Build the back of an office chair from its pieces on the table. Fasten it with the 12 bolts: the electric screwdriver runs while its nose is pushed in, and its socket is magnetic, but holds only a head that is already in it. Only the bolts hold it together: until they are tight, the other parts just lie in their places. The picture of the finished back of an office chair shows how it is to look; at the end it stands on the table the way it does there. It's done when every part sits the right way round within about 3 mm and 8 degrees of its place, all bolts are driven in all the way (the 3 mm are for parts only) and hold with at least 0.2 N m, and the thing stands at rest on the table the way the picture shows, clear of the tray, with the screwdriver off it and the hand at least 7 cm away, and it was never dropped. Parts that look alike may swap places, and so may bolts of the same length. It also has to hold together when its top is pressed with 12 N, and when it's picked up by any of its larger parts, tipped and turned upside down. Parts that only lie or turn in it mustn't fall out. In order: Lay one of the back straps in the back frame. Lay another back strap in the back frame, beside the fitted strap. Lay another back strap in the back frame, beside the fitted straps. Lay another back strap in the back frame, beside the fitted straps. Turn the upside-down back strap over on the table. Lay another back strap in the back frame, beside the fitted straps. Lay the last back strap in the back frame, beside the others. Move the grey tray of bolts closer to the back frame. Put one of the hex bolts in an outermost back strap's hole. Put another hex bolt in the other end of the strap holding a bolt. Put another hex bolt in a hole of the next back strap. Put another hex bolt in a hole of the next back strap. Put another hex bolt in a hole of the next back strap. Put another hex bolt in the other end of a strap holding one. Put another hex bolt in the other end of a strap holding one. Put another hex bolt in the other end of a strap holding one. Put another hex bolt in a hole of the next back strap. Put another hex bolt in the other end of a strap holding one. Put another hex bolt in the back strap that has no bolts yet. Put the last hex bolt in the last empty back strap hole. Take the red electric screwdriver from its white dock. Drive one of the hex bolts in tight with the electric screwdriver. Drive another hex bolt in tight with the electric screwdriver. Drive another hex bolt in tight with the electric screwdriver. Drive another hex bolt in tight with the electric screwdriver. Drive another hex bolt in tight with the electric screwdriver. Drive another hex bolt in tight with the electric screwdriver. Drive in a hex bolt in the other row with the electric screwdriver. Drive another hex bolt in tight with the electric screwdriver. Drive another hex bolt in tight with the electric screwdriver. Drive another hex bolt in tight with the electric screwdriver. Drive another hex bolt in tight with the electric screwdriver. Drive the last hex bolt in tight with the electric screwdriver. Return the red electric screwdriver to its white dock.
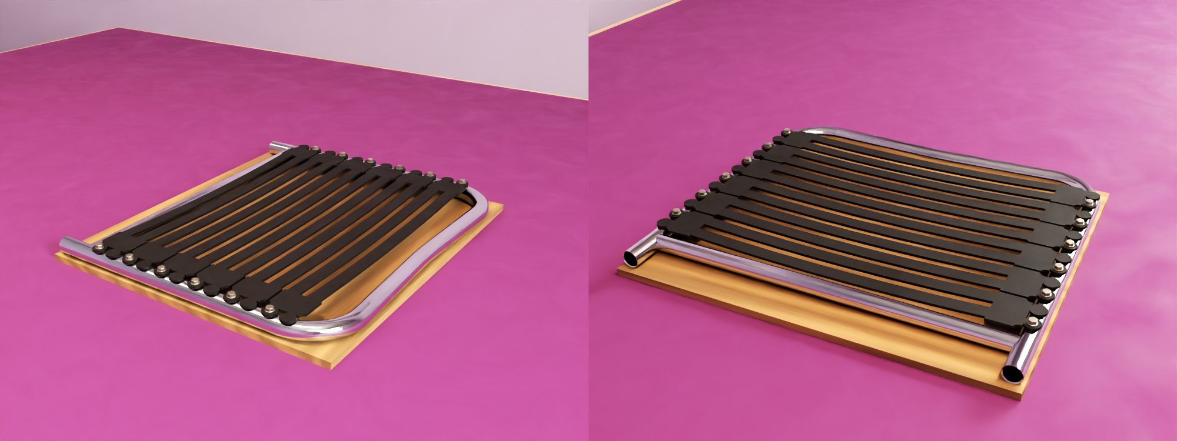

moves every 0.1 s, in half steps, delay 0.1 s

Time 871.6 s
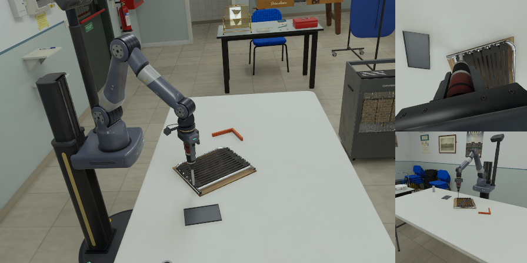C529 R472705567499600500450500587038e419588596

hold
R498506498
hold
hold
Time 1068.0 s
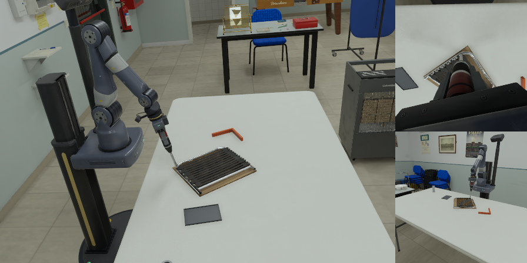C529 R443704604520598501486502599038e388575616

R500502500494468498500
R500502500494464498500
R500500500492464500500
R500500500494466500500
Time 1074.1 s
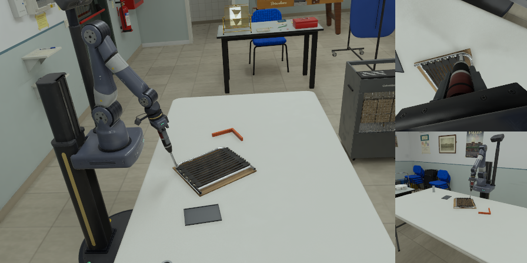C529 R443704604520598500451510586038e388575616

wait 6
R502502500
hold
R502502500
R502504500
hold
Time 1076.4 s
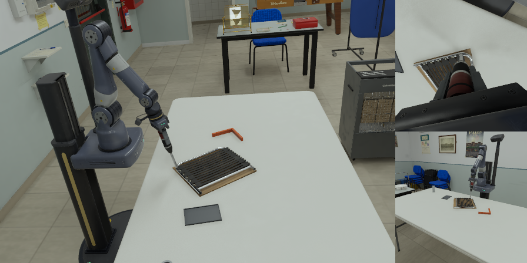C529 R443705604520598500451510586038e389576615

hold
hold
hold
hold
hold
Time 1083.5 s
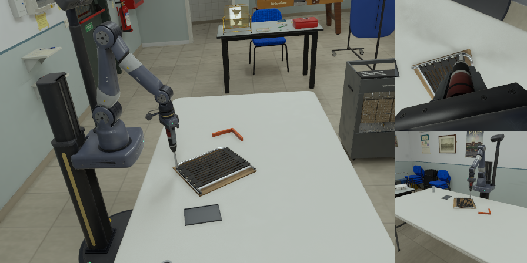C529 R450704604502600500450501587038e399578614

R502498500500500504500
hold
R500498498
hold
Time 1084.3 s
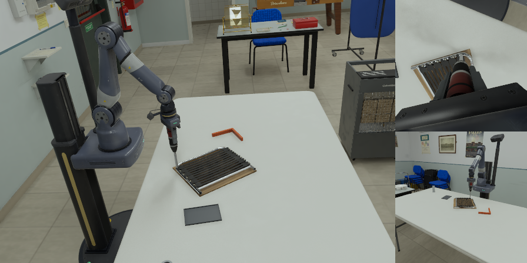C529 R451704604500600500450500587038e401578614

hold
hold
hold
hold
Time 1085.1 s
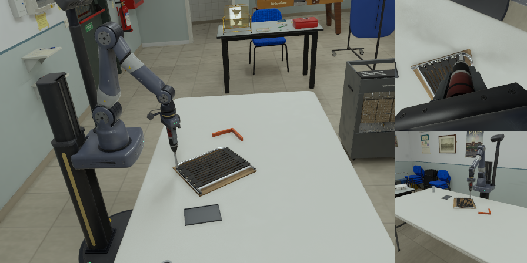C529 R451704604500600500450500587038e401578614

hold
hold
hold
hold
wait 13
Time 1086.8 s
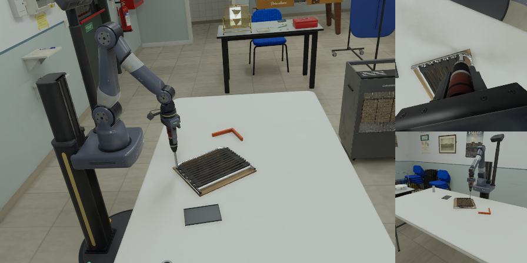C529 R451704604500600500450500587038e401578614

hold
hold
hold
hold
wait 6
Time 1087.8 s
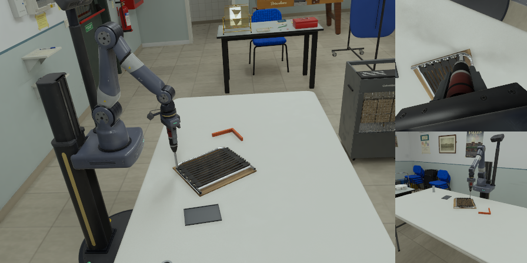C529 R451704604500600500450500587038e401578614

hold
hold
hold
hold
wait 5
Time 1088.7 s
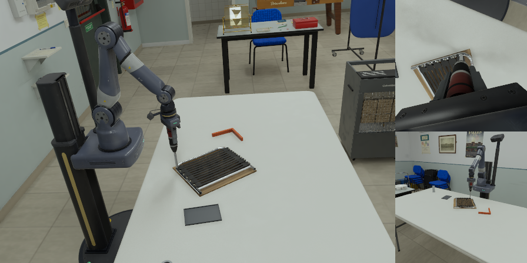C529 R451704604500600500450500587038e401578614

hold
hold
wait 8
R500500500
R500502498
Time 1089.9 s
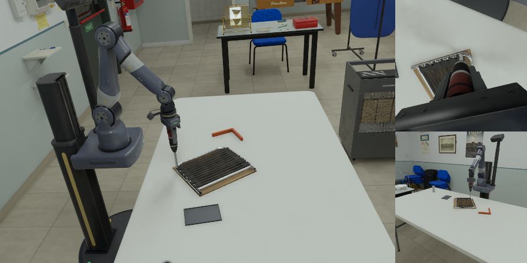C529 R451704604500600500450500587038e401578614

hold
R500504498
R498506500
R498508500
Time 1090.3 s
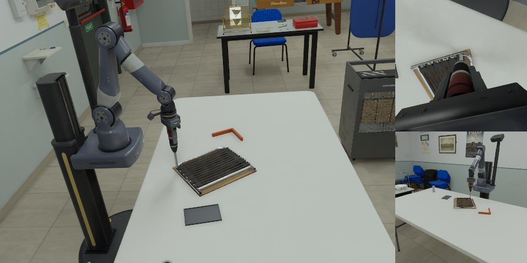C529 R451704604499600500450499587038e402578614

R500506498
hold
hold
hold
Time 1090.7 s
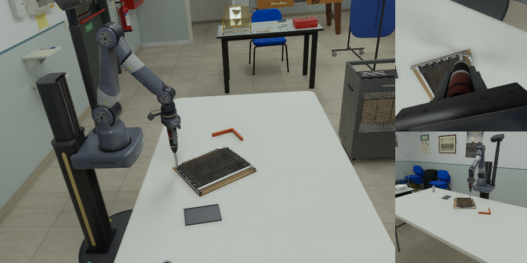C529 R451705604499600500450499587038e402578613

R500506500
hold
hold
hold
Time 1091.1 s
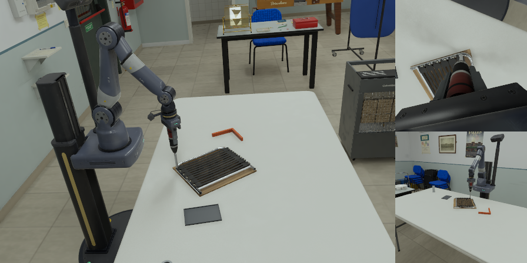C529 R451705604499600500450499587038e402578613

hold
R500506500
hold
hold
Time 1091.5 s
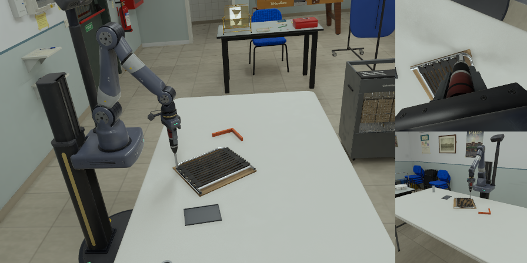C529 R451705604499600500450499587038e403578613

hold
hold
R498506500
hold
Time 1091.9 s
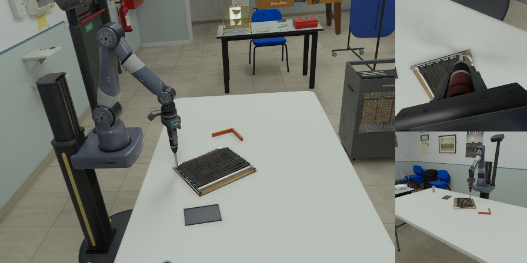C529 R451705604499600500450499587038e403578613

hold
R500506500
hold
R500506500
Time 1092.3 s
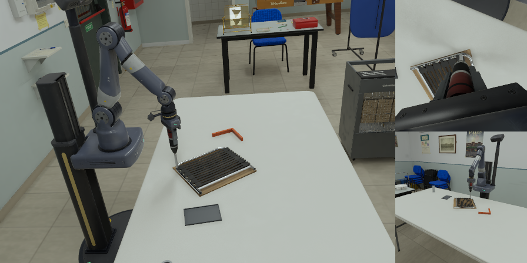C529 R451706604499600500450500587038e403578613

hold
R498506498
R498508498
hold
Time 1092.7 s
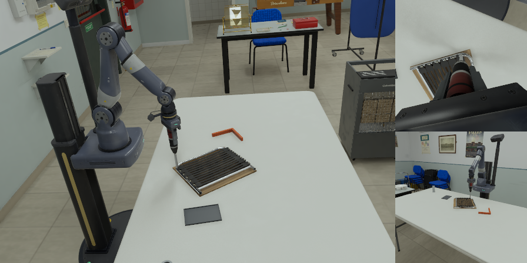C529 R451706604499600500450500587038e403579613

hold
R500508500
hold
R500498500500500500500
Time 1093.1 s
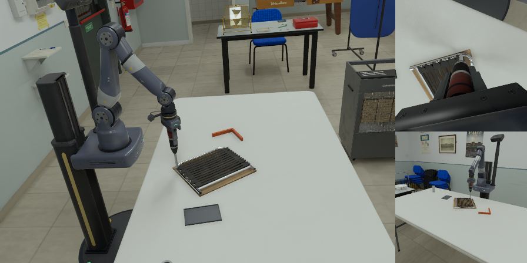C529 R451706604499600500449500586038e403579613

hold
hold
hold
hold
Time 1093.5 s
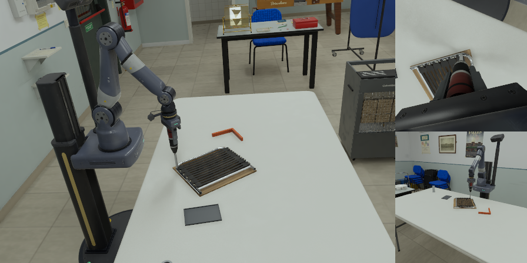C529 R451705604499600500449499586038e403579613

hold
hold
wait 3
R500502498
R500498498500494500500
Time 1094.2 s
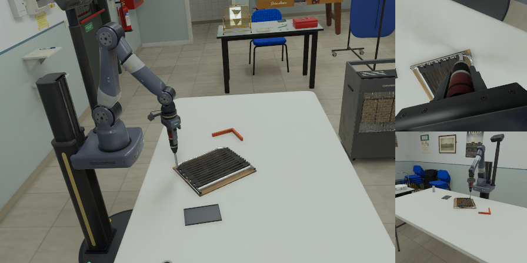C529 R451705604499600500449499586038e403578613

R500492500500490500500
R500490500
R500486500
hold
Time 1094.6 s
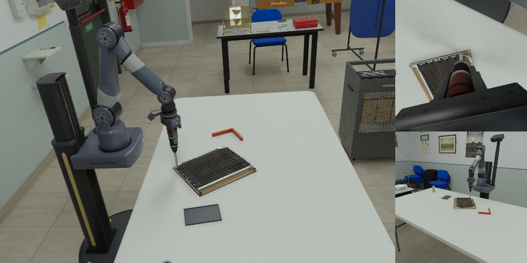C529 R451704604499600500446499584038e402578614

hold
hold
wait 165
R498492500
R498486500
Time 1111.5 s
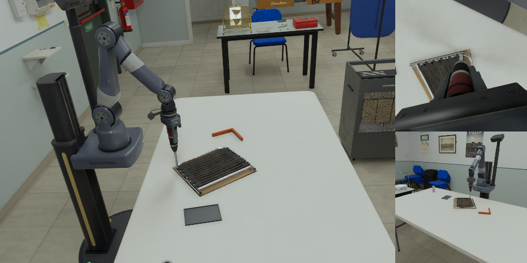C529 R451703604499600500446499584038e401578614

R502482498500506500500
R508480498500518500500
R516482495500536500500
R526484495500556500500
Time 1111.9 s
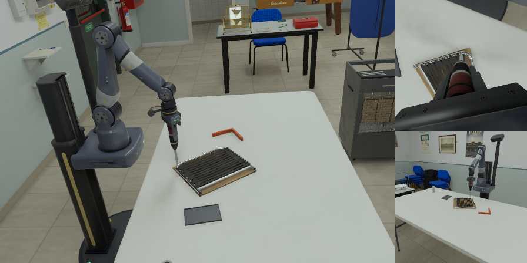C529 R453700604499600500454499589038e399577614

R534488495500572500500
R538492494500578500500
R540494492500578498500
R544494492500580498500
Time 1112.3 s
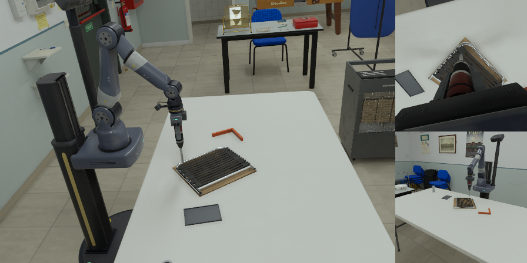C529 R460698602499600500507500600038e402578614

R544494492500582500500
R542494492500580500500
R540496492500580500500
R540498494500580500500
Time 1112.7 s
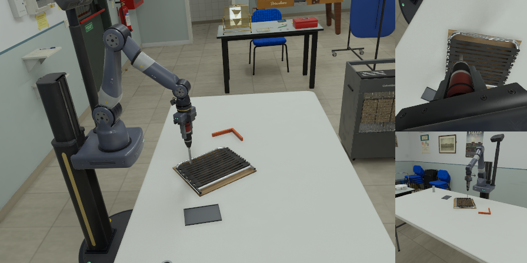C529 R470698601500600500564500577038e409581612

R542498494500580498500
R542496492500580498500
R542496492500582500500
R540498490500580500500
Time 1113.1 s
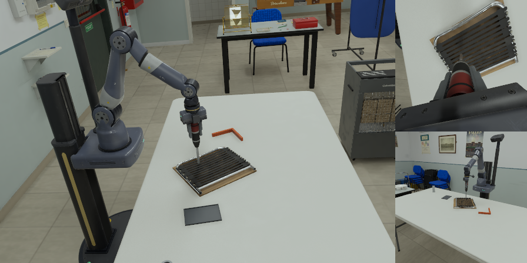C529 R479698600500600500597500526038e416583611

R542498490500582500500
R540498490500582500500
R542498492498582498500
R542498494498582498500
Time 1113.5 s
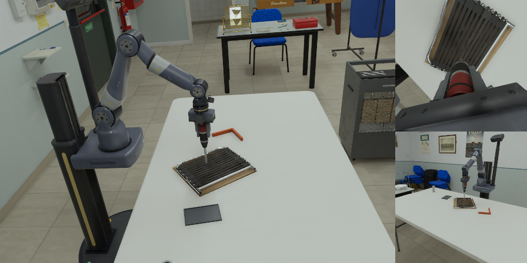C529 R489698597500600500593500464038e422587610

R538500494500580500500
R536500494500582500500
R530500495500574498500
R524500497500562498500
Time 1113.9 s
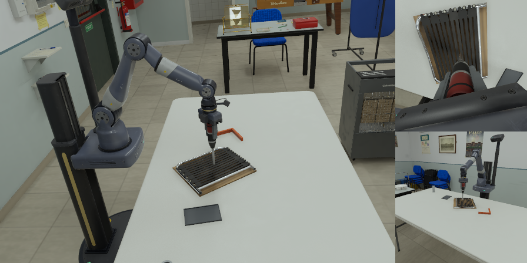C529 R498699596500600499556500417038e429591609

R516500497500548500500
R508500498500532500500
R502498498500516500500
R500496500500508500500
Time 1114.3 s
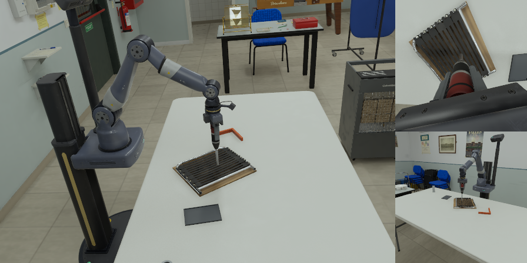C529 R501699596500600499527499404038e432593608

hold
hold
hold
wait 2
B501504500
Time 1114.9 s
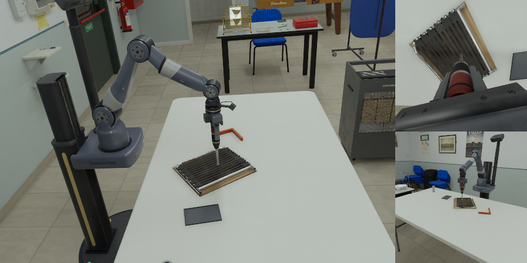C529 R501699596499600499525500403038e432593608

B504516500
B507530500
B510543500
B512551501
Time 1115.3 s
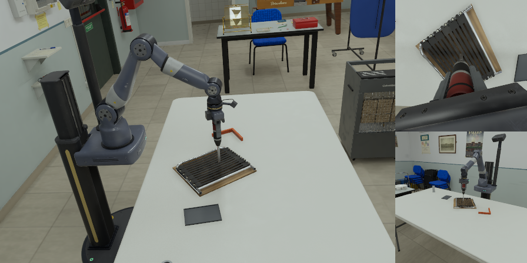C529 R504699604500600500525500403038e434593615

B513555501
B512553501
B511546500
B509536500
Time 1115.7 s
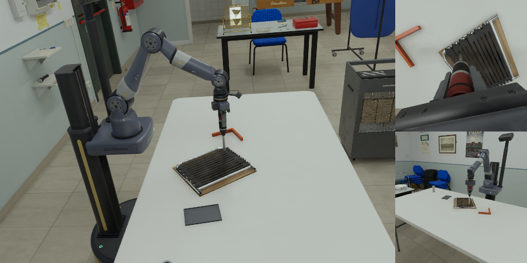C529 R512699628499600499525499403038e442593638

B505522500
hold
R496496494
hold
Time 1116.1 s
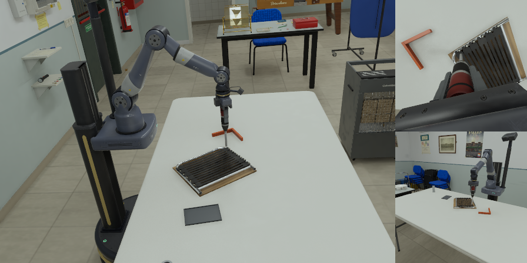C529 R514699635499600499525499403038e445593648

hold
hold
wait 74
R500498502
R506502506
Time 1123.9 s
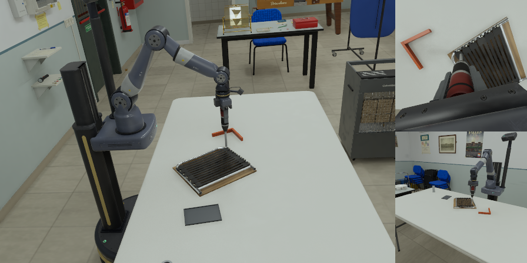C529 R514699635499600499525500403038e445593648

R512504507
R512504507
R510504506
R504504504
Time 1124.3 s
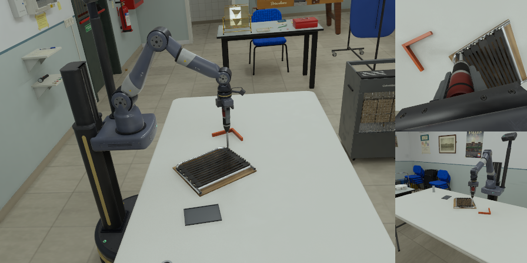C529 R517701637499600499525500403038e447595648

R500502502
R498502500
R498502500
R498500500
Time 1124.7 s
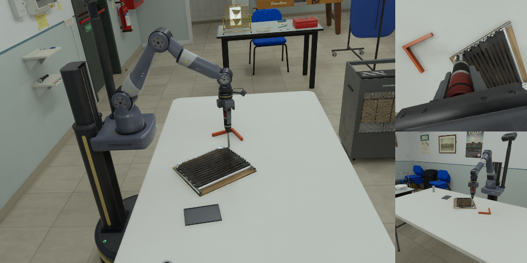C529 R518702637500600499525499403038e448596648

R498498502
hold
R498496500
hold
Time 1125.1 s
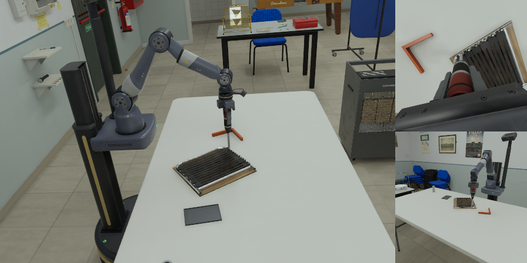C529 R518703637499600499525500403038e449596648

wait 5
R498498498
hold
R498500498
R496500500
R496500500
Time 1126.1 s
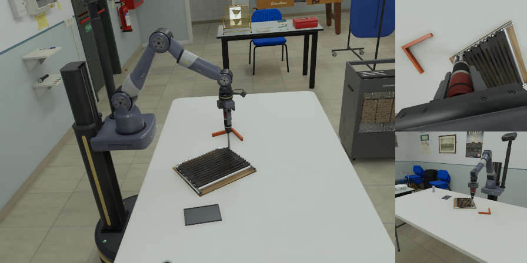C529 R518703637499600499525500403038e449597648

hold
R498502498
hold
hold
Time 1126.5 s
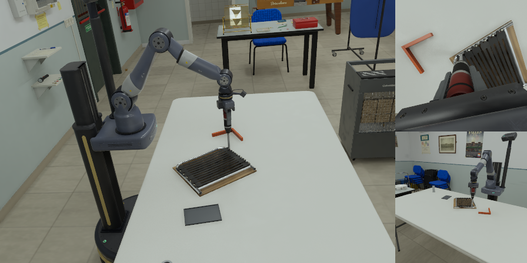C529 R518704637500600500525500403038e449596648

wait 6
R498502500
hold
R500504500
hold
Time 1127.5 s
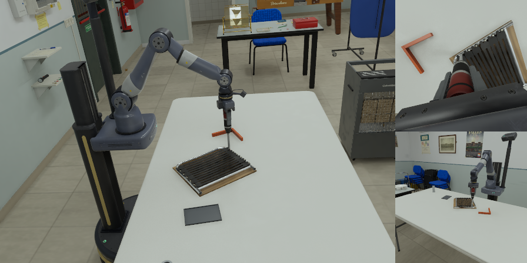C529 R518704637500600500525500403038e449597648

R500506500
hold
hold
hold
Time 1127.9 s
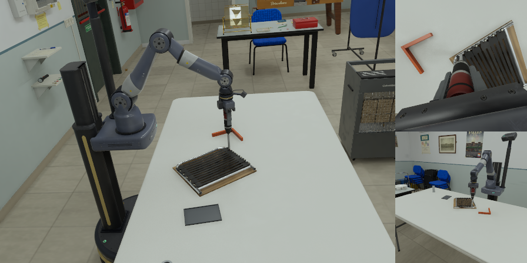C529 R518704637499600499525500403038e450597648

R500502498
hold
hold
hold
